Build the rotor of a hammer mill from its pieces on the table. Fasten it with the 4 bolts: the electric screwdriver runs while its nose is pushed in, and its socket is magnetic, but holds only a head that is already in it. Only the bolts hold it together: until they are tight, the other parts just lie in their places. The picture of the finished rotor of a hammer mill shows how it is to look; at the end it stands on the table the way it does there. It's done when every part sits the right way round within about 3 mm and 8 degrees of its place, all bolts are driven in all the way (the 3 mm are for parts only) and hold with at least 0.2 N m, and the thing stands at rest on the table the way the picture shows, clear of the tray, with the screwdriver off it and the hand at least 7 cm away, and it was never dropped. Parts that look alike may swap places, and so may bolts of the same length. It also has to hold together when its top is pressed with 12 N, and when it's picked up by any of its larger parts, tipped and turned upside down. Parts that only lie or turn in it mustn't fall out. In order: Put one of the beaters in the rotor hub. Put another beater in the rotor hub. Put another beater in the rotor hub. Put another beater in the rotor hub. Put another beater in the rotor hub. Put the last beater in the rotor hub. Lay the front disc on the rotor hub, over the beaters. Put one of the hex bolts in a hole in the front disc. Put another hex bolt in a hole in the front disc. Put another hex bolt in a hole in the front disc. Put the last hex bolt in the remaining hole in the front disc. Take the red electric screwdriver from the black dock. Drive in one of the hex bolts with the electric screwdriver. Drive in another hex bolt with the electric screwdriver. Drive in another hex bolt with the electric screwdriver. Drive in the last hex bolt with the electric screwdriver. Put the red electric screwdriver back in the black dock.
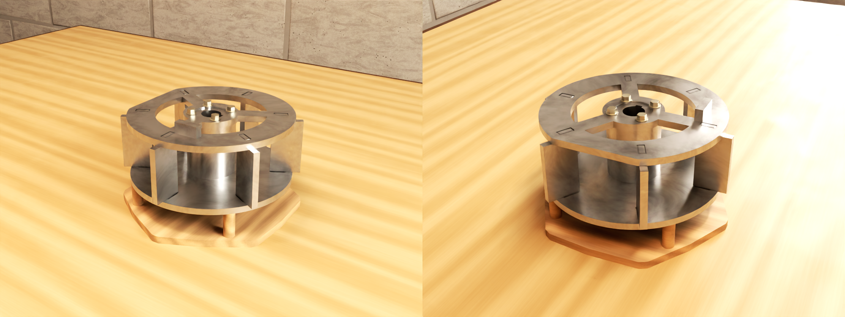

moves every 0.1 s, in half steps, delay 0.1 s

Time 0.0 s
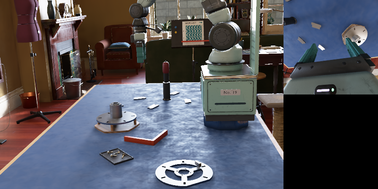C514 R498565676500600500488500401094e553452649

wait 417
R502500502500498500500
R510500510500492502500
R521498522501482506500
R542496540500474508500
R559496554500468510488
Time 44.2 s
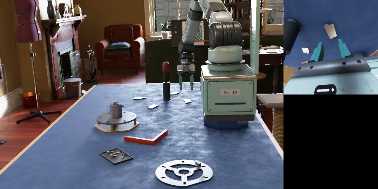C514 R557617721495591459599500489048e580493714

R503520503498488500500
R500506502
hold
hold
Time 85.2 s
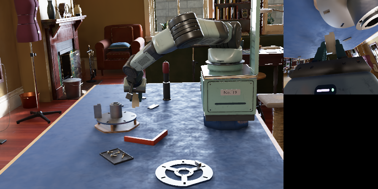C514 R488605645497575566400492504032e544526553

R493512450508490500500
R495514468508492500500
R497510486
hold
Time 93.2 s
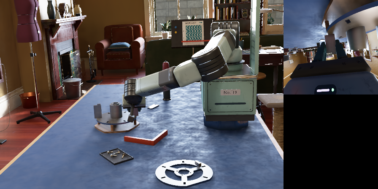C514 R487612634497556583400500497032e555550548

hold
hold
hold
hold
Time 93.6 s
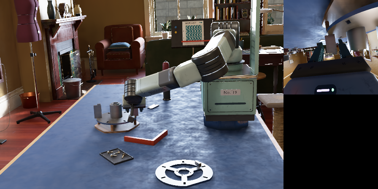C514 R487612634497556583400500497048e555550548

hold
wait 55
R500488492
R500472484498504498500e505486495
R497452486494512499500
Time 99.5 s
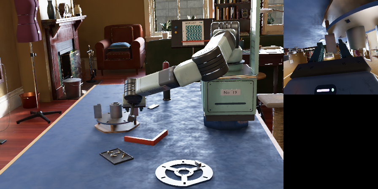C514 R487609633498557582400500498048e556549548

R494438501490522500500
R490448537488532501500
R484468573484540502500
R482490592484540504500
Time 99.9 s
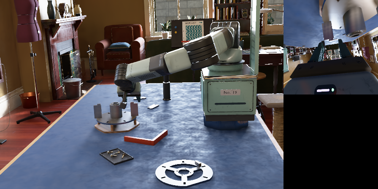C514 R485600639514564576402500518048e543539553

R480500593485540505500
R479506589485538505500
R477510587483540508500e402490594
R477516587484540510500
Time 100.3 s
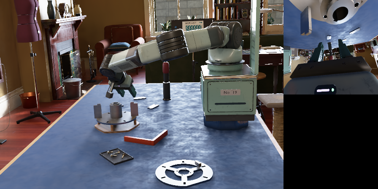C514 R480600657531573561411500545048e521535570

R475520588484540510500
R471522591484538512500
R468524587488536511500
R467528589490532510500
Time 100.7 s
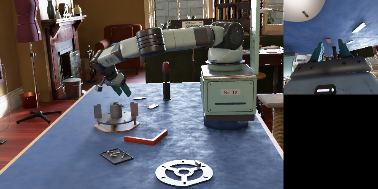C514 R474605675540581543427500568048e505534594

R467530591490528510500e456522625
R465530590492524512500
R462530593494524512500
R462532586494524510500
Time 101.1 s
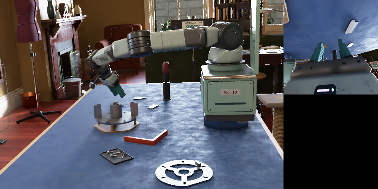C514 R466611694542586530441500581048e497539620

R462534586494524510500
R467534573494520512500
R470532560496518511500
R479530535495514507500
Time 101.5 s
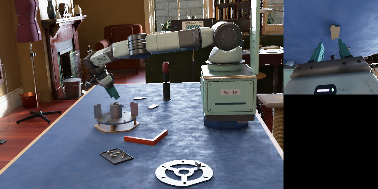C514 R459617709540589520454500589048e497545648

R488528521497510505500
R495518507499504504500
hold
R498500498
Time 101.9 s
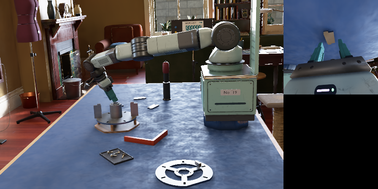C514 R458621712539591517459500591048e499548655

hold
hold
hold
R500500500
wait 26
R500504500
R500512500
R502520498
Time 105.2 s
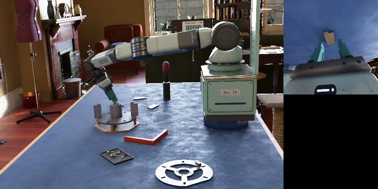C514 R458621712538591518458500591048e499548656

R502528498
R500530498
R500524500
R498516500
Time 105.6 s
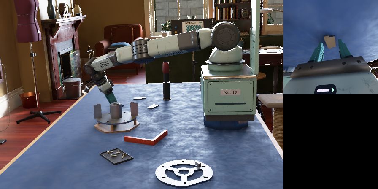C514 R458627712539591518458500591048e501552658

R500512502
R500506502
hold
hold
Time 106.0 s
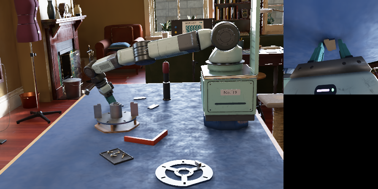C514 R458629712539591518458500591048e501553659

R500500500500500500460
R500500500500500500460
R500500500500500500460
hold
R500500500500500500467
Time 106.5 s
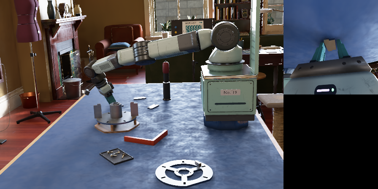C514 R458629712539591517458500591033e501553659

hold
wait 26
R498488500
R498472498498500502500
R492452490496500509500
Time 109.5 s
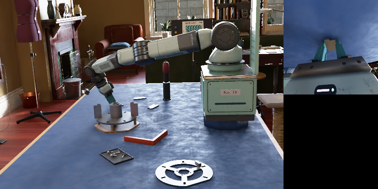C514 R458626712538591517458500591032e500551658

R489440478492498518500e473434428
R480446455485496532500
R476470430477496542500
R473488410472496547500e492414420
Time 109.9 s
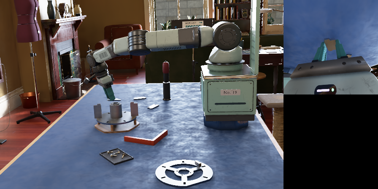C514 R454617703518598507456502590032e496535641

R476494403471496552500
R484488401469496552500
R494480403469498552500e516408470
R503470403469498552500
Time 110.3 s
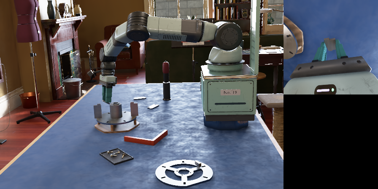C514 R451615683481597485453505588032e498517631

R511464403468498550500
R513458405468496550500e522430507
R512460407468498548500
R510470418469498544500
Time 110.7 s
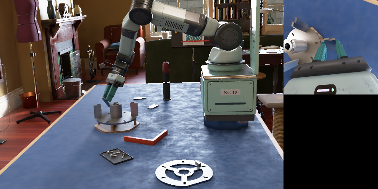C514 R453607663449578464450507586032e502502631

R509482432472498539500e501500522
R506498454478498532500
R503510475486500522500
R502512489492500510500
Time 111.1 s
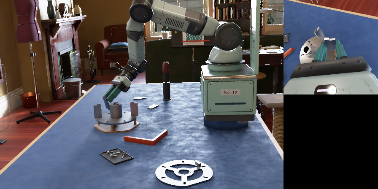C514 R455606652434559453448509585032e502503635

hold
hold
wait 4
R500500500500500502500
hold
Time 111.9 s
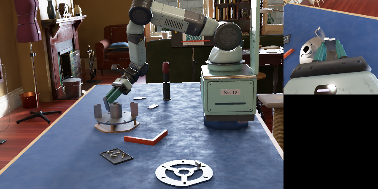C514 R455606652433557452447509585032e501505636

hold
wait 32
R500502500
R500504500500500498500
R500508500
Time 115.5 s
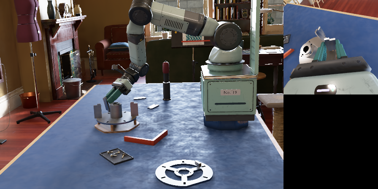C514 R455607652433557452447509585032e501505636

R500508502
R500508502
R498506502
hold
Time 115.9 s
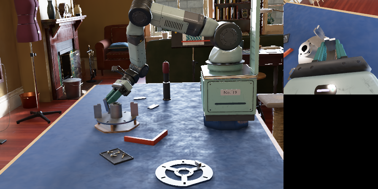C514 R455608652433557452447509585032e501506636

R497504503
R497504503
R497504503500500502500
R498502502501500506500
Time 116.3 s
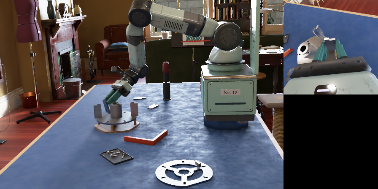C514 R454609652433557452447509585032e500507637

R500502502501502512500
R504504501500502518500
R509506502499502521500
R509504502498502519500
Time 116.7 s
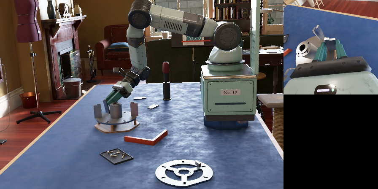C514 R455610652428551452447505585032e499510640

R507504503499500515500
R506504501502500510500
R504504501
R502504502
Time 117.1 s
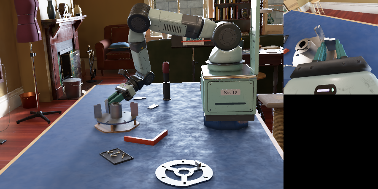C514 R456610653423543452447500585032e499513642

hold
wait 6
R500504502500500498516
Re499506494
hold
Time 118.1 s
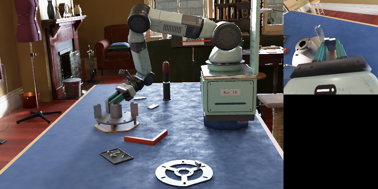C514 R456610653423542452447501585039e499514642

hold
hold
hold
hold
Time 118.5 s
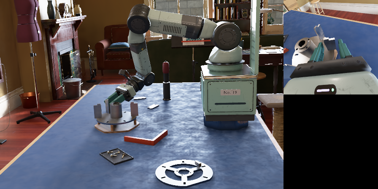C514 R456610653424543452447501585048e499514641

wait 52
R504494501
R514480507500498500500
R525460511502492500500
R538438512502480500500
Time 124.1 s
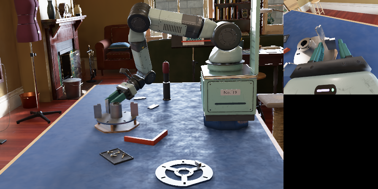C514 R459607654425543451445500584048e500511642

R553422508502468498500e519448510
R567420507503456495500
R581426504503446495500
R593434504503442497500e525452531
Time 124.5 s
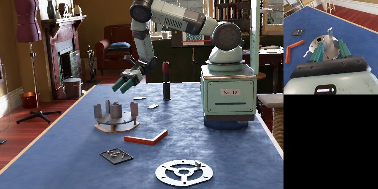C514 R472591656442546433424500565048e504500644

R603444503503440497500e532448542
R610454504505438497500e534452540
R614464507505436497500
R618474512505434497500
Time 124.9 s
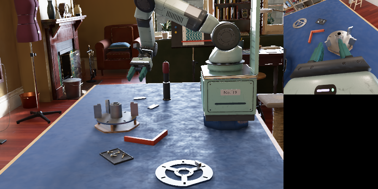C514 R494581657476550417404500528048e510490652

R620482516506432499500
R619488518506432499500
R618496523506432501500e499500494
R614504532506430501500
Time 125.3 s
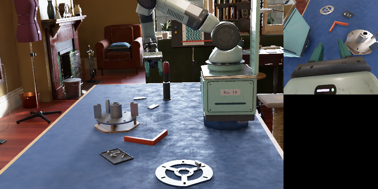C514 R518578661514554417401500483048e511489652

R616512540504428501500
R613518548504430501500
R611524555504432501500e490514494
R604528561504436501500
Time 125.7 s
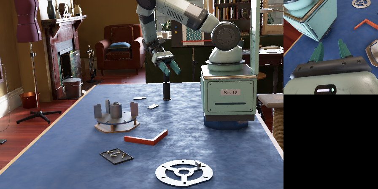C514 R541581671550557435421499439048e510490652

R601530565504438501500
R598534572502440502500
R591536574502444502500e488526509
R585536575502446502500
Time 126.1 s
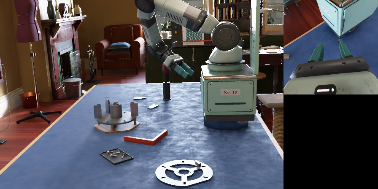C514 R560588685570559460451500413048e508494654

R581536578502448502500
R574536582500452502500
R572534582500454502500
R572532582502456500500e493540532
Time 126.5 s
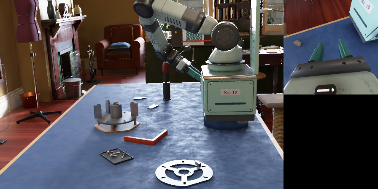C514 R576595701579560485482499402048e507500659

R574532582502458500500
R573530586500460500500
R572530584500460502500
R572534584502460502500
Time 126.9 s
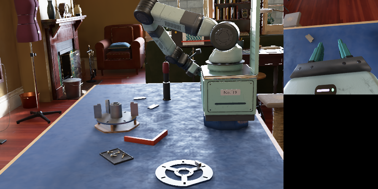C514 R590601719580560507510499400048e508508669

R574538584502460500500
R572536582500460500500
R569536581500460500500
R564536582500460502500
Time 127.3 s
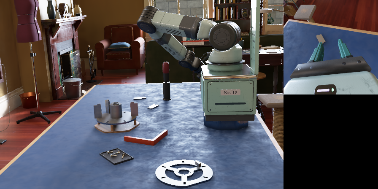C514 R605608736575560528536499407048e511520682

R558540577502462502500
R552540566502462500500
R540538550500466500500e524578534
R524534532500472500500
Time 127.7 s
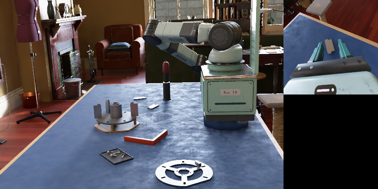C514 R616616749565560546558500419048e516536691

R510524518502482500500
R502514508
hold
R500502500
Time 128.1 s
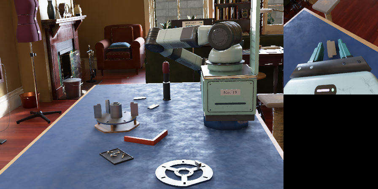C514 R617619752561560552564500423048e517543692

hold
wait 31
R500506500
R498514502
R498524502
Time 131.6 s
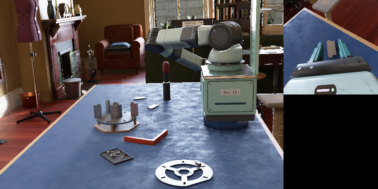C514 R617620752561560552564500423048e517544692

R498528502
R500528502
R500522502
R500514502
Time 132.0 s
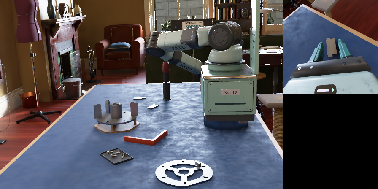C514 R617626752561560552564500423048e518549691

R498510502
hold
hold
R500500500498498500460
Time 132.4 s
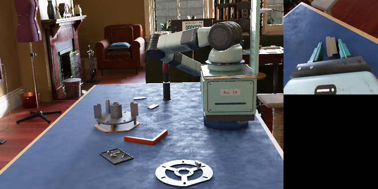C514 R617627752561560552564500423048e518550691

R500500500498498500460
R500500500500500500460
R500500500500500500466
hold
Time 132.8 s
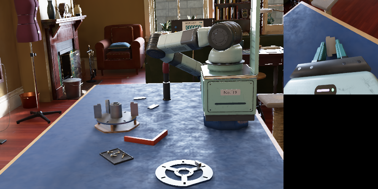C514 R617627752561560552565500424033e518550691

hold
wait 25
R500494500
R498480498500500502500
R490460494499500504500
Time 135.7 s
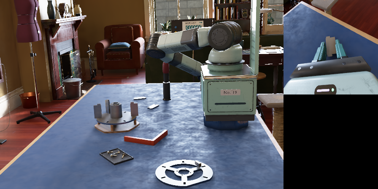C514 R617627752561560552565500424032e518548692

R471442488495498507500e492408502
R449436481492496510500
R430442473490494512500
R420452465490494512500
